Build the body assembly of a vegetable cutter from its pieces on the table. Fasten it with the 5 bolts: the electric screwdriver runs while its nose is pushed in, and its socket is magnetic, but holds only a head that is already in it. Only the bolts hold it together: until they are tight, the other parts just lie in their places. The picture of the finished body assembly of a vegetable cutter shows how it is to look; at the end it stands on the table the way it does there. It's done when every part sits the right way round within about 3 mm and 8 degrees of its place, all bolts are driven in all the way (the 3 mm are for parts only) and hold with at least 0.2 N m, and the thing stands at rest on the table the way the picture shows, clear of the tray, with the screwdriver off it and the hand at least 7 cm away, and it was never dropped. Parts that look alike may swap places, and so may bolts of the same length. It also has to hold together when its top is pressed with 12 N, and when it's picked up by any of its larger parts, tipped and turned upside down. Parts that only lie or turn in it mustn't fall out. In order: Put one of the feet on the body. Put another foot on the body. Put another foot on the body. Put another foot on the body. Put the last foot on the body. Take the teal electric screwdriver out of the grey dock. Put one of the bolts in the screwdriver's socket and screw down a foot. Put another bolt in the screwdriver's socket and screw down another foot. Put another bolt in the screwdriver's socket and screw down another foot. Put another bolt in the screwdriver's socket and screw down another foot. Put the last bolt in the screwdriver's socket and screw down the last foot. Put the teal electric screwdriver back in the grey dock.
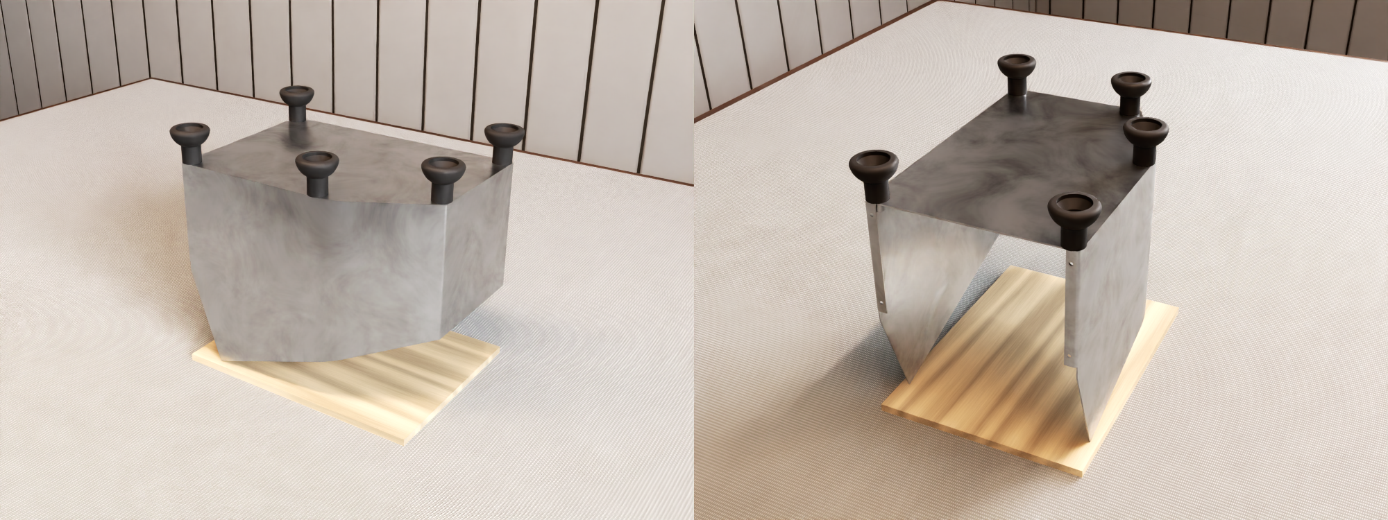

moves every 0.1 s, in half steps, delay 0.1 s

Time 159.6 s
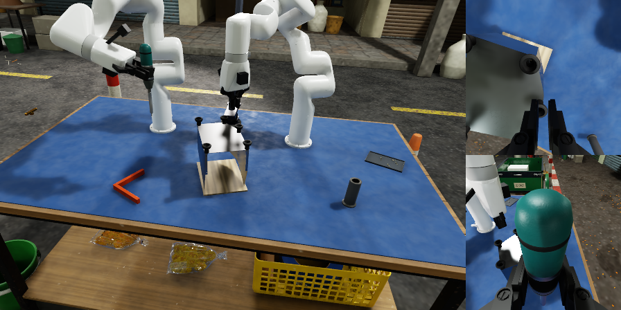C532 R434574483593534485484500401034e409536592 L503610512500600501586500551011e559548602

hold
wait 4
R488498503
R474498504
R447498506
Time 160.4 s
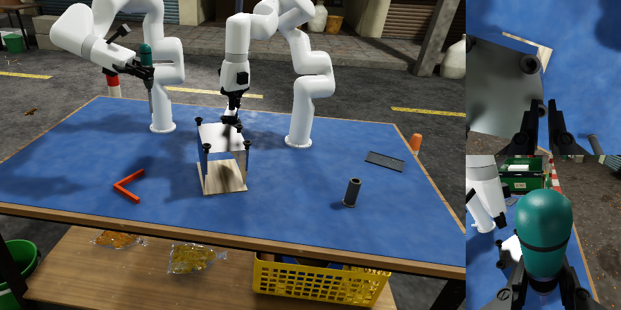C532 R434574484593535485484500401034e409536592 L502610512500600501586500551011e559548602

R429500511
R421500512
R425498512
R441498510
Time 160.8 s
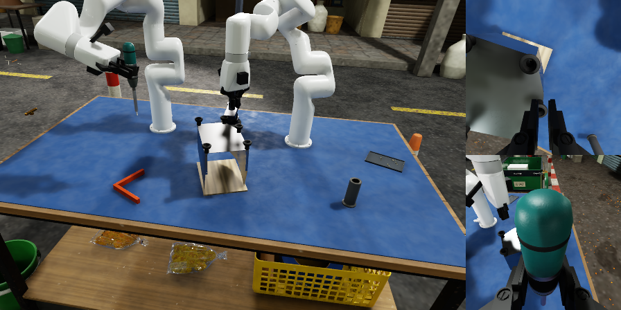C532 R419574486593535484483500401034e409536588 L503610512500600501586500551011e559549602

R458500505
R478500502
hold
R498498500
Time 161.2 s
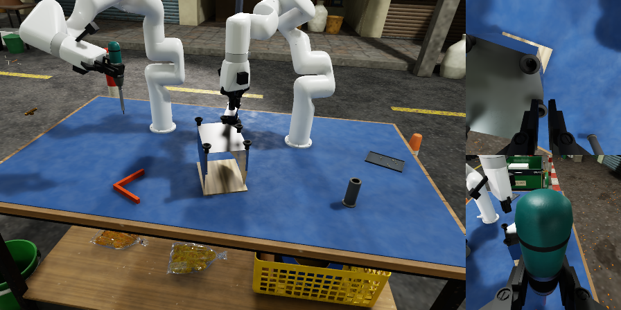C532 R410574487593535485484500401034e409536582 L503610512500600501586500551011e559549602

hold
hold
hold
hold
hold
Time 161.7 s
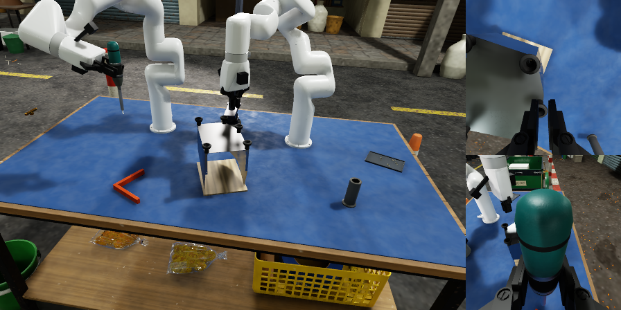C532 R409574487593535485484500401034e409536582 L503610512500600501586500551011e559548602

hold
hold
hold
hold
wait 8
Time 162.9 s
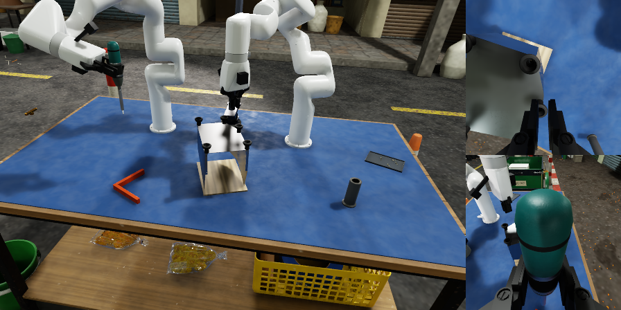C532 R409574487593535485484500401034e409536582 L503610512500600501586500551011e559548602

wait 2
L501504488
L500506472500502500500
L496510450500506500500
L485512431498510500500
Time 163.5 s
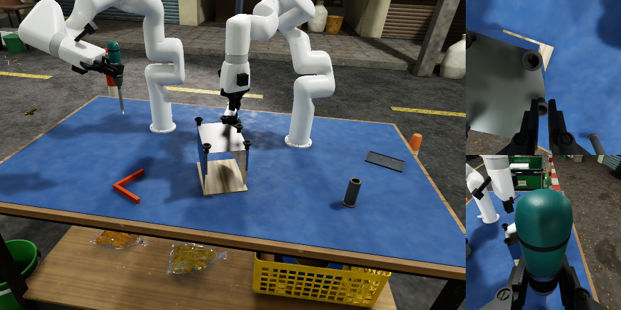C532 R409574487593535485484500401034e409536582 L503611509500600501586499551011e559547600

L467514431500510500500
L442510446500512500500
L420506472498514500500
L404504497498516502500
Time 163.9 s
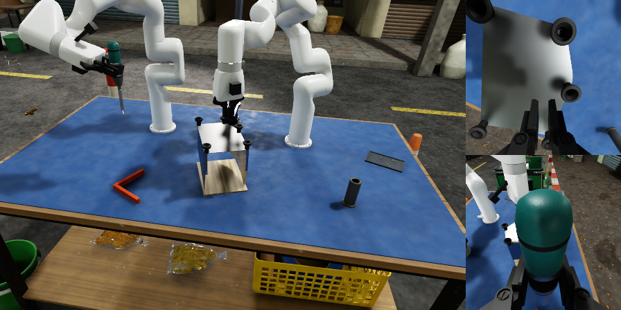C532 R409574487593535485484500401034e409536582 L495613496501600502590499544011e556541582

L402510521498516502500
L414520530498514502500
L436530529498512502500e463518507
L461532517498508502500
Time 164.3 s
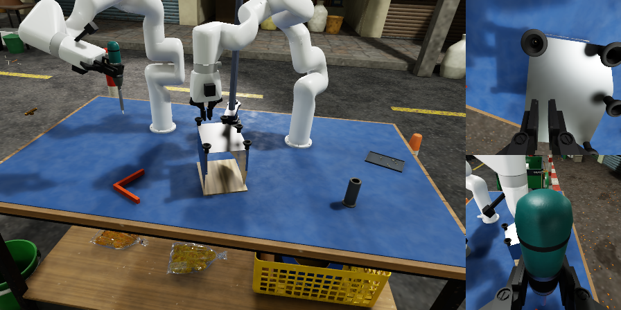C532 R410574487593535485484500401034e409536582 L476616498501600501594499534011e550542573

L483528507500504502500
L496522502
L498516504
L498508500
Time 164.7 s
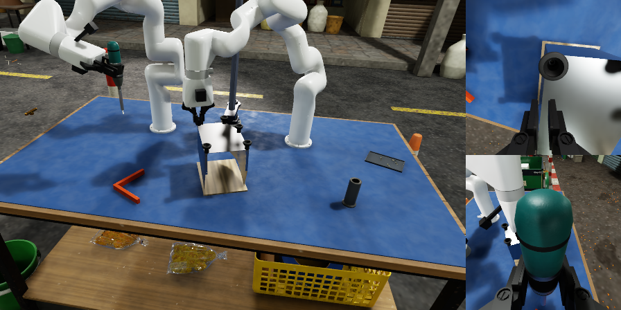C532 R409574487593535485484500401034e409536582 L471622501500600501595499530011e546544574

L500506498
L500506500
hold
hold
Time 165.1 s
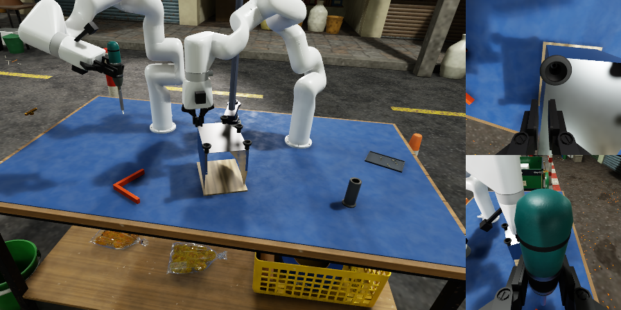C532 R409574487593535485484500401034e409536582 L470623501500600501595500530011e546544574

hold
hold
hold
hold
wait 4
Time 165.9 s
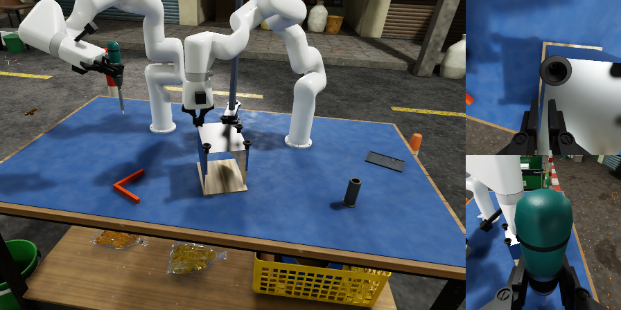C532 R409574487593535485484500401034e409536582 L471623501500600501595500530011e546544574

hold
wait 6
L498502500
L496508500
L494512498
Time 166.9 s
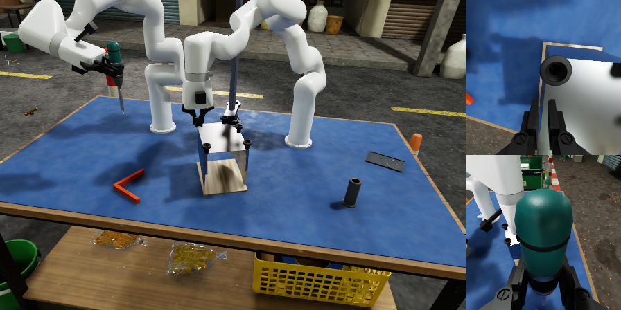C532 R409574487593535485484500401034e409536582 L470623501500600501595500530011e545544574

L496512500
L498510500
L500510500
L500508500
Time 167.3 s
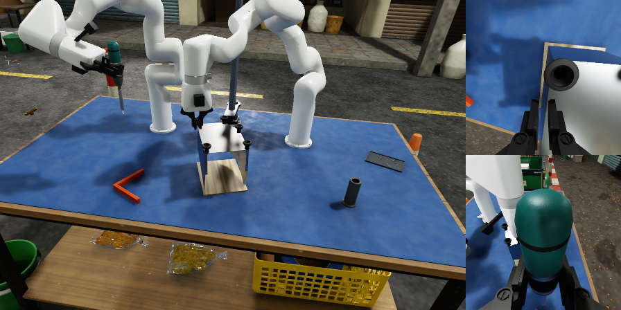C532 R409574487593535485484500401034e409536582 L470626500500600501595500530011e544545574

L500506500
L500504500
L500504500
L496502500
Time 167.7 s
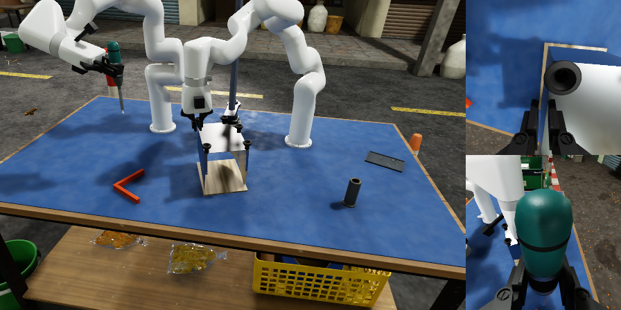C532 R409574487593535485484500401034e409536582 L470627500500600501595500530011e544545574

L492502497
L486500497
L488500497
L490500497
